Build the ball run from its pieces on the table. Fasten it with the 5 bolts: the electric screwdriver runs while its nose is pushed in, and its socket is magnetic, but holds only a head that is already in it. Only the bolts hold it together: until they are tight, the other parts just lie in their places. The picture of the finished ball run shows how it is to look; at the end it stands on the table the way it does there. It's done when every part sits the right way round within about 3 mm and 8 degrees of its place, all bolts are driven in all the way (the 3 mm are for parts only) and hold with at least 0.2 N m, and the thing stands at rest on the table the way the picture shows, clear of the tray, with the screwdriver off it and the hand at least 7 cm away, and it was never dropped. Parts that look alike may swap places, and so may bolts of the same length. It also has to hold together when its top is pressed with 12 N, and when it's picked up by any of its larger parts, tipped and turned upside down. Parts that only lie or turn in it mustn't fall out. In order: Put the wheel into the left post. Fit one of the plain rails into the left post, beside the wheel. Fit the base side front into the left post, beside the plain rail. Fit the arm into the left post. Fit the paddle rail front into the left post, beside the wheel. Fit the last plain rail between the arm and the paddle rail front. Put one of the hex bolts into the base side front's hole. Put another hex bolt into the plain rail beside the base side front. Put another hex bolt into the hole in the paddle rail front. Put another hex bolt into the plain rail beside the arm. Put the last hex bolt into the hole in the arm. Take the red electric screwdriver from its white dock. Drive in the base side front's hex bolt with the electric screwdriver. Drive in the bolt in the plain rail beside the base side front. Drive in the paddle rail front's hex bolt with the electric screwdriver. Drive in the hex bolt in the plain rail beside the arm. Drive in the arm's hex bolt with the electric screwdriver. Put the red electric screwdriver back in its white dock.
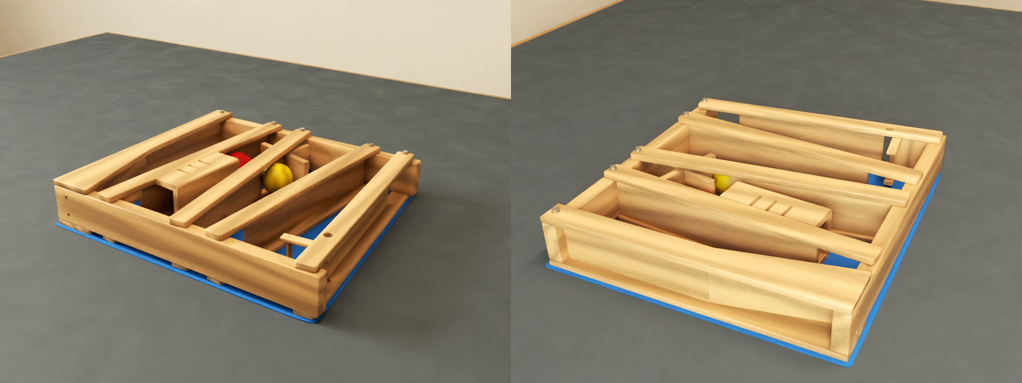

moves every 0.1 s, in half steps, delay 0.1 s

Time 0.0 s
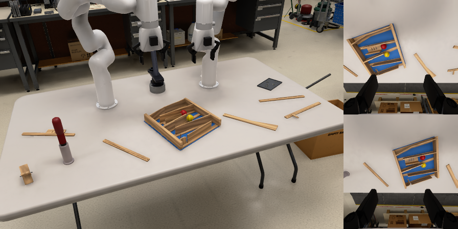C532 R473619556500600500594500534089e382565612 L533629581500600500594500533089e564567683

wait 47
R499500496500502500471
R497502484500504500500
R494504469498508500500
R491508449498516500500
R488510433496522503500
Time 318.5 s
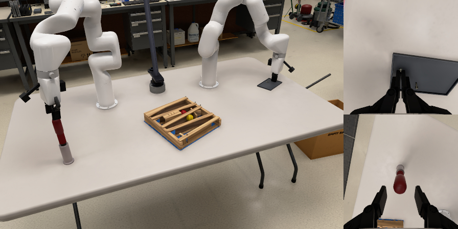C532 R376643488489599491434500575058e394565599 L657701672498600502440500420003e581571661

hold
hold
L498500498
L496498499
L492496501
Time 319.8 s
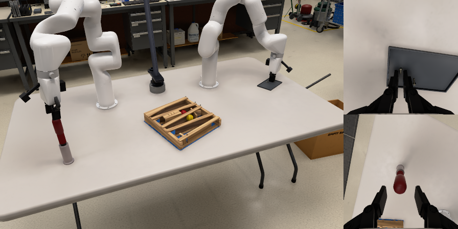C532 R376643488489599491434500575058e394565599 L654701672498600502441500420013e579570662

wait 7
L502494500
L504486497
L513472492497500496500
L519462484495500495500
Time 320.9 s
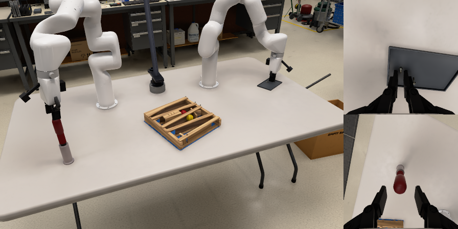C532 R376643488489599491434500575058e394565599 L654700672498600502440500420012e578569662

L523460480495500493500
L522466478495500495500
L516480487497500496500
L511488494
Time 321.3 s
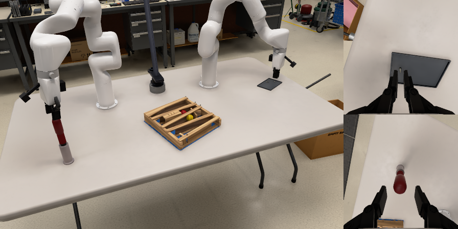C532 R376643488489599491434500575058e394565599 L658692668502600499441500420012e574568663

hold
L502500500498500500500
hold
hold
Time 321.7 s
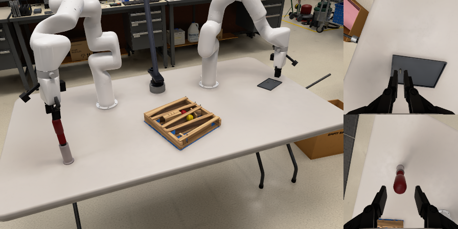C532 R376643488489599491434500575058e394565599 L660691668503600498440500420012e574568664

hold
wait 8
L498508500
L498520502500498500500
L496534503
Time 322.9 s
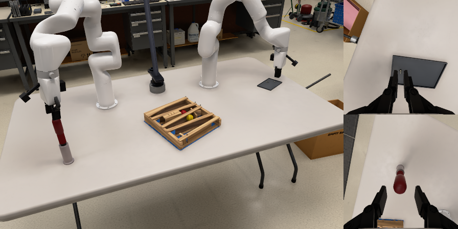C532 R376643488489599491434500575058e394565599 L660692668503600497441500420012e574568664

L500540502500496500500
L500540502
L502530502
L504516501
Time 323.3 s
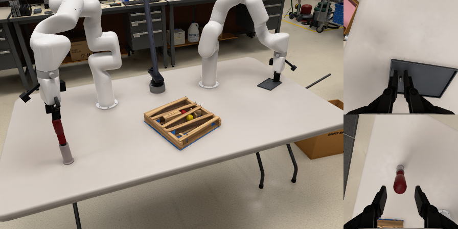C532 R376643488489599491434500575058e394565599 L660700668502600497442499418012e580570661

L502510500
L500504500
hold
hold
hold
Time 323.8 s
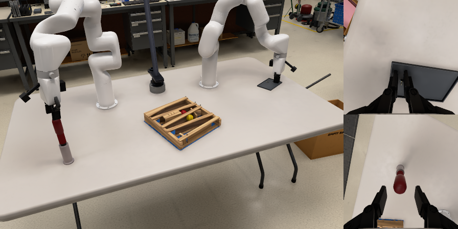C532 R376643488489599491434500575058e394565599 L660701668503600497442500418012e582571661

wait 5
L498502500500500500494
L498502500500500500494
L498504500500500500494
L498504498500500502491
hold
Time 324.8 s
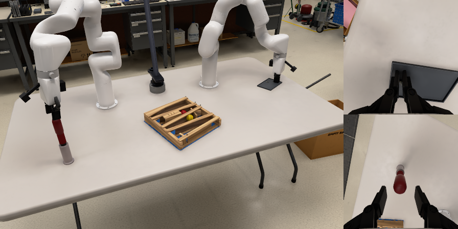C532 R376643488489599491434500575058e394565599 L660701668504600497442500418007e582571661

hold
L498498498
L500492498
L502480500
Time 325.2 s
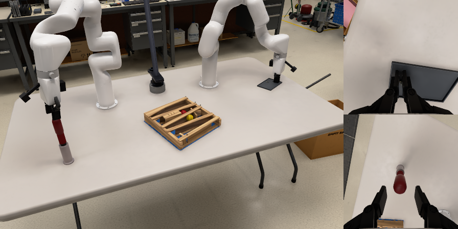C532 R376643488489599491434500575058e394565599 L660701668503600498442500418006e582571661

L502466500
L502460500
L500470500
L500480500
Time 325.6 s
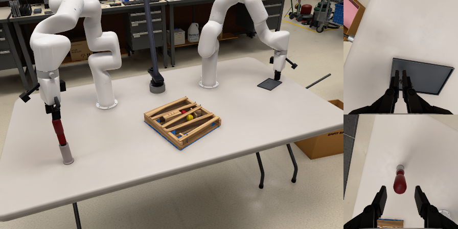C532 R376643488489599491434500575058e394565599 L660695668503600498443500418006e577569662

hold
hold
hold
hold
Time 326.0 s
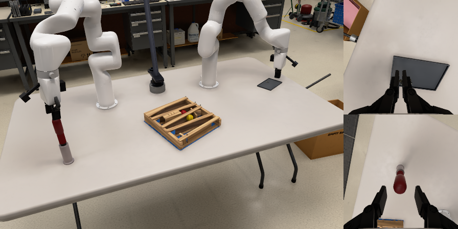C532 R376643488489599491434500575058e394565599 L660693668503600498442500418006e575568663

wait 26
L500498500
L500492500
L500482498500502498500
L495470487497510496500
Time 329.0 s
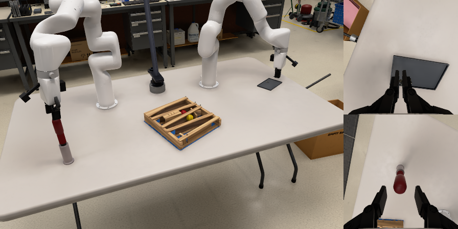C532 R376643488489599491434500575058e394565599 L660692668503600498442500418006e575568663

L489460474497518496500
L477458451495532493500
L467462433490546492500
L458464414486556490500
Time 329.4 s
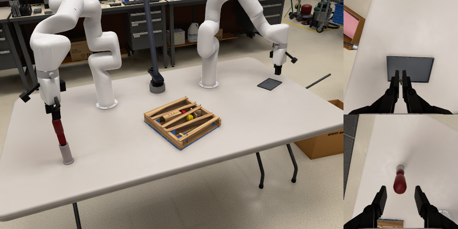C532 R376643488489599491434500575058e394565599 L656684661507600494429500430006e567566666

L456462404484558491500
L454466405482558493500
L454470407482560493500
L450476407481560495500
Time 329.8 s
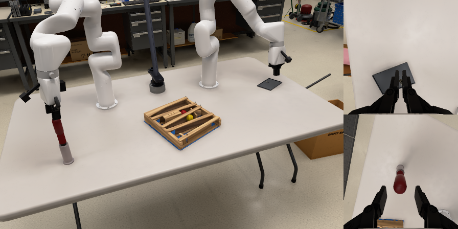C532 R376643488489599491434500575058e394565599 L647676641508598479406500465006e555564671

L446484408481560497500
L443490411480560502500
L437496410480562502500
L437498412480560504500
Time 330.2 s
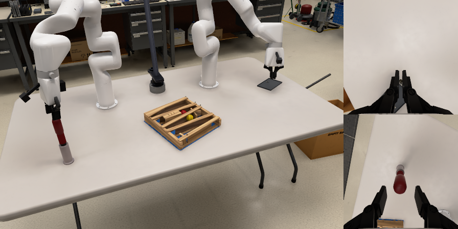C532 R376643488489599491434500575058e394565599 L636673622497594466400500509006e551564674

L434498408481562506500
L437498412481560510500
L436500416484560511500
L431500421484562513500
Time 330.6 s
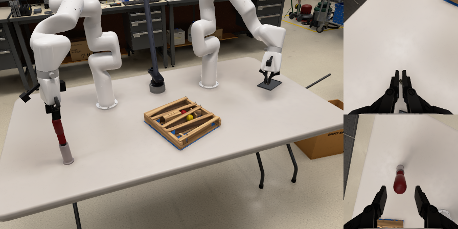C532 R376643488489599491434500575058e394565599 L622673604476588459414500551006e554564671

L428500428484560513500
L423500427487560517500
L423498425489560516500
L421498423491562518500
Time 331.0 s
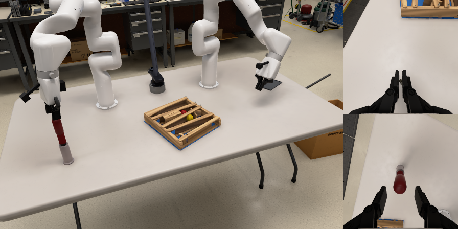C532 R376643488489599491434500575058e394565599 L607673588451581467444500583006e561565661

L421500425493562518500
L417500426495562519500
L416498430498560521500
L412498433500562520500
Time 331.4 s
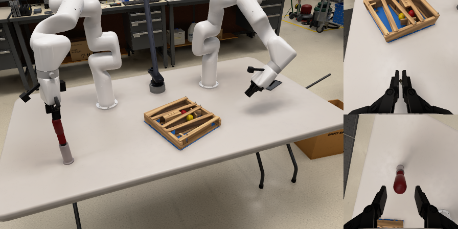C532 R376643488489599491434500575058e394565599 L589672572431572490486500599006e568569645

L411500435502562520500
L411500437504562520500
L416502442506560519500
L415504449508558519500
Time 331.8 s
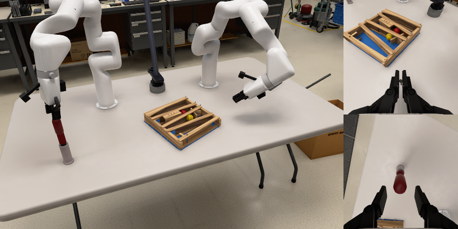C532 R376643488489599491434500575058e394565599 L571672559425562523530500595006e573580627

L415510461507552517500
L434520476506538511500
L451528489503524506500
L468532502503510504500
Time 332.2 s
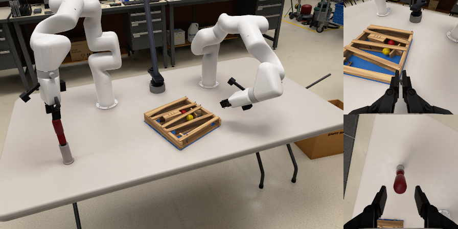C532 R376643488489599491434499575058e394565599 L555675552432553551560501580006e573595612

L479530506
L489522506500500500500
L492510503
L500502502
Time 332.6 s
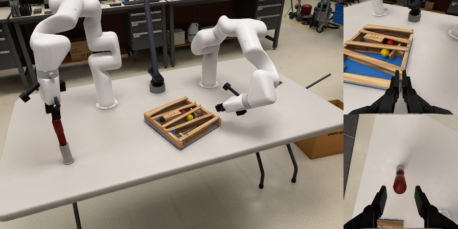C532 R376643488489599491434500575058e394565599 L551680553433552553562501578006e572598609

hold
hold
hold
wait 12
L494502503498500498500
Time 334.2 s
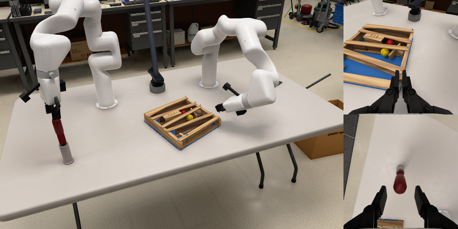C532 R376643488489599491434500575058e394565599 L551680553433552553562501578006e572597609

L486506513495502497500
L477508520493502493500
L472512525492502489500
L472512524490500488500
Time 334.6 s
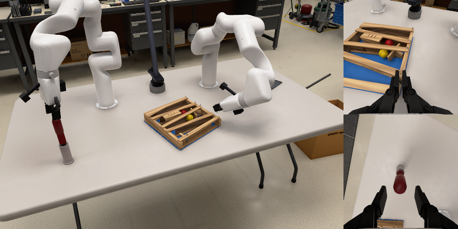C532 R376643488489599491434500575058e394565599 L548682556435556551563501578006e570594611

L475512521492500491500
L481508516495500493500
L482506513
L485504509
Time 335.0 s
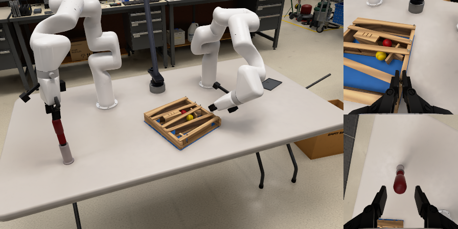C532 R376643488489599491434500575058e394565599 L543684560439562549563501578006e566587616

L493504507
L494504503
hold
L500502500
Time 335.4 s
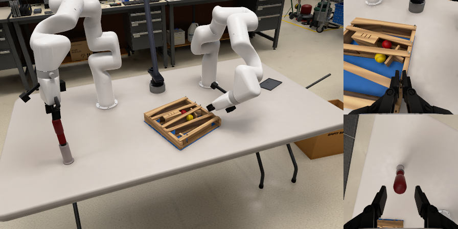C532 R376643488489599491434500575058e394565599 L541685562439562549563501578006e565586617

L502502500
hold
hold
hold
hold
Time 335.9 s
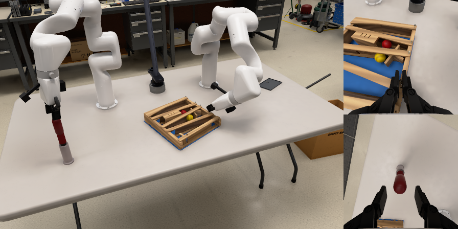C532 R376643488489599491434500575058e394565599 L541685561439562549563501578006e565586617

hold
hold
hold
hold
hold
L500502500
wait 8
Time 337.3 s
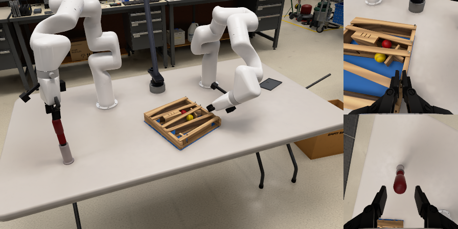C532 R376643488489599491434500575058e394565599 L541685561439562549563501578006e565586617

hold
hold
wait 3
L500500500
L500498498498500502500
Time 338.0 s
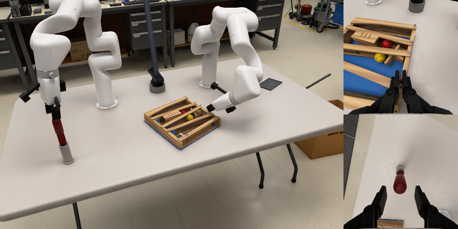C532 R376643488489599491434500575058e394565599 L541685561439562549563501578006e565586617

L502498498
hold
L504500497
L504502497
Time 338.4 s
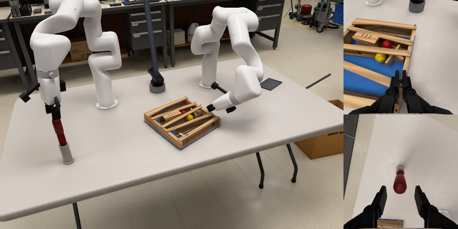C532 R376643488489599491434500575058e394565599 L542685561438562548563502578006e565586617

L504502497
L504504499
hold
L504502497
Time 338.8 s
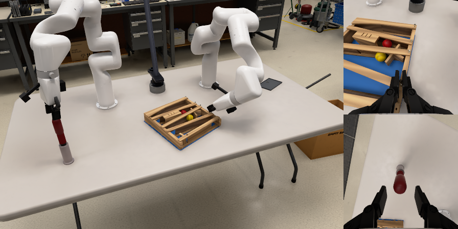C532 R376643488489599491434500575058e394565599 L542685561438562549563503577006e565586617

L506502497
hold
L504502499
L502502498500502502500
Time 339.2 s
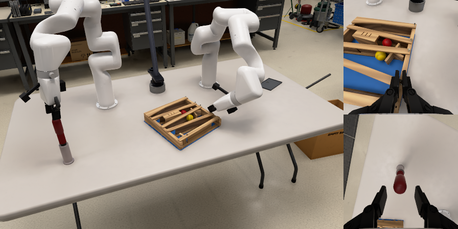C532 R376643488489599491434500575058e394565599 L543685560438562549563502578006e566587616

L504502497503502506500
L502502498505500507500
L502502498508498511500
L500502498510500512500
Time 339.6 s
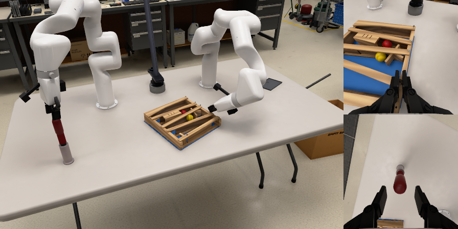C532 R376643488489599491434500575058e394565599 L543685560436557551564503577006e567589615

L500502498510500512500
L502500498510500512500
L504502497511500514500
L504504497511500516500
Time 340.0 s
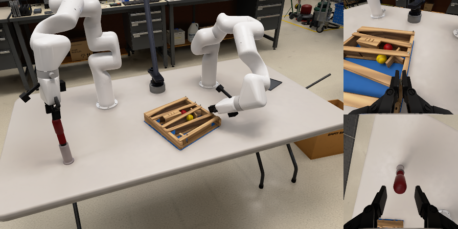C532 R376643488489599491434500575058e394565599 L544686560431547555563502577006e570595611

L503502495508500513500
L502502498
hold
hold
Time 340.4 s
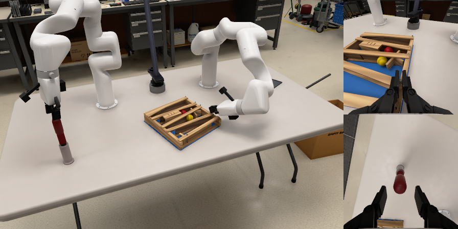C532 R376643488489599491434500575058e394565599 L544686559428539557563503577006e573601607

hold
hold
hold
hold
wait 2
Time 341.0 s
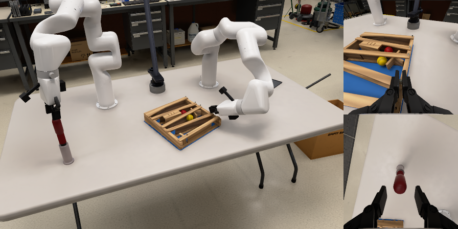C532 R376643488489599491434500575058e394565599 L544686559428539557563503577006e573601608

hold
L500502498500500500514
L500502498500500500506
hold
hold
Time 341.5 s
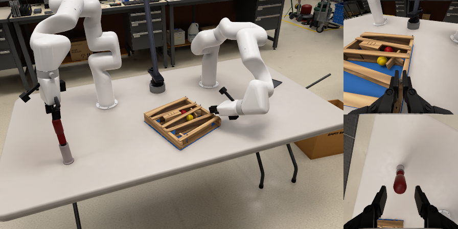C532 R376643488489599491434500575058e394565599 L544686559428539557563503578011e573601607

hold
hold
L500498502
L500494500
L504488497500500498500
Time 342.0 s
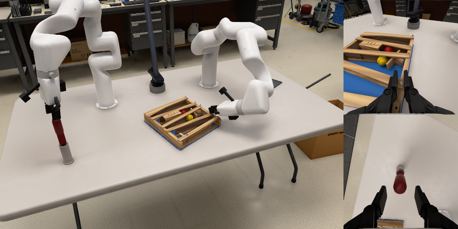C532 R376643488489599491434500575058e394565599 L544686559428539557563503577012e573601607

L509482492495500495500
L519476484490500488500
L532472474484500481500
L539472468481500475500
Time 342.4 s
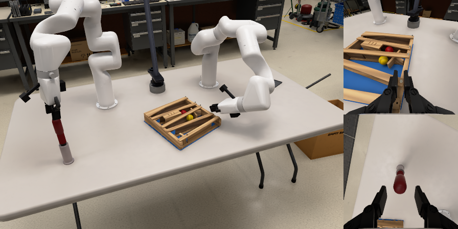C532 R376643488489599491434500575058e394565599 L546682558430544556563503577012e573598609

L532476474484500479500
L519484484489500486500
L509494492495500493500
L504498497
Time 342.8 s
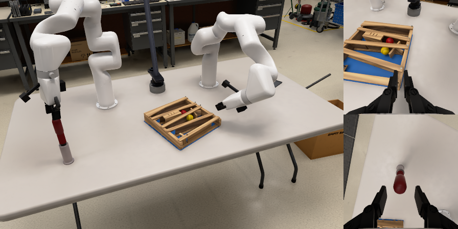C532 R376643488489599491434500575058e394565599 L552678552437560550564503577012e570593612

hold
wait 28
L500498500
L500492500
L500486500
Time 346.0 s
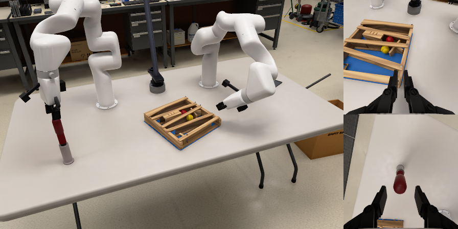C532 R376643488489599491434500575058e394565599 L553677552438561549564502577012e570592613

L502482500
L502486500
hold
hold
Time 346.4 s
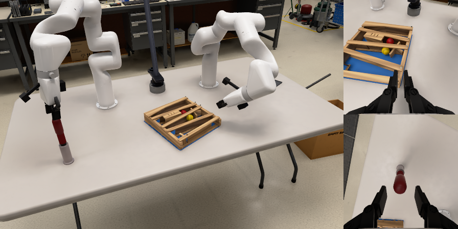C532 R376643488489599491434500575058e394565599 L553674552438561549564503577012e570591614

hold
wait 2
L500500502
L504500501502496498500
L508500501503492495500
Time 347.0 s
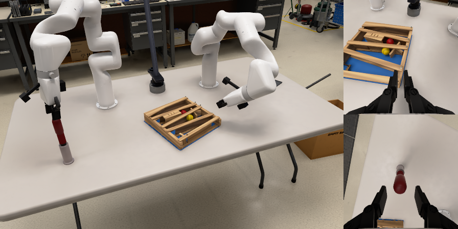C532 R376643488489599491434500575058e394565599 L553674552438561549563502577012e570591614

L514500501507490493500
L517502503508488490500
L521502502510484488500
L525502504512480486500
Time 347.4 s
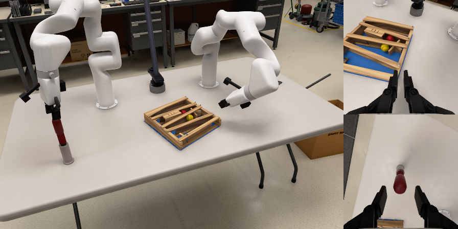C532 R376643488489599491434500575058e394565599 L556674553437562547557495582012e570591614

L529502505513476483500e510490512
L534500506515474481500
L538502507519470480500
L540502507521468480500e513490516
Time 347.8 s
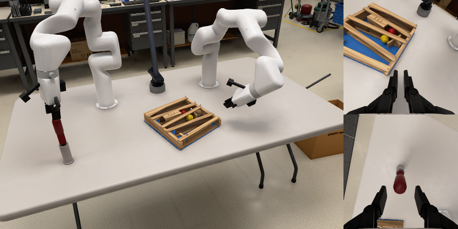C532 R376643488489599491434500575058e394565599 L562675554437565543540479589012e572589617

L547504510520464478500
L549502513524460475500e514486522
L549500513524456475500
L558502518527452473500e513484526
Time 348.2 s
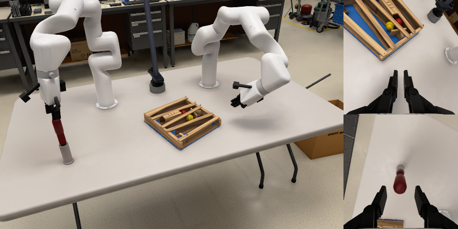C532 R376643488489599491434500575058e394565599 L572675556438569537510460591012e574586620

L559504520528450475500
L559502522530448474500e511484526
L562502525532444474500
L562502529532442474500e510482531
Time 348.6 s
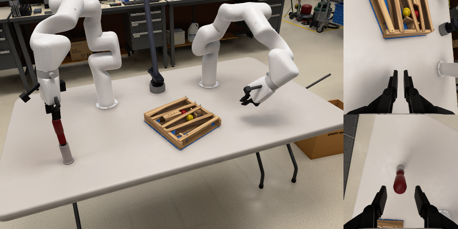C532 R376643488489599491434500575058e394565599 L585676560439574529468444576012e577583625

L563502531532438474500
L568502536534434473500e509480535
L564500537534432473500
L569504544536428473500e507482537
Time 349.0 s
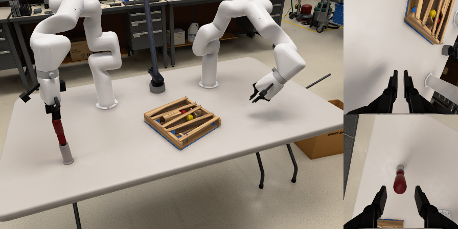C532 R376643488489599491434500575058e394565599 L598676567442579520430439537012e578580631

L566502547534428475500
L567502553536424477500e503484536
L562500550535424479500
L565500557535420479500e499484537
